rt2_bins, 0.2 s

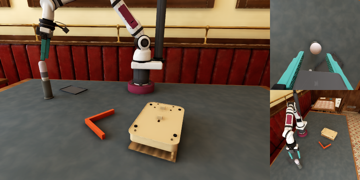R 177 -484 222, 9 -23 -97, -94 -34 0, 55. Camera 898 12 334, -93 -5 -35, -6 100 1

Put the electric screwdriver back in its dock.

1 128 128 128 128 128 128 79
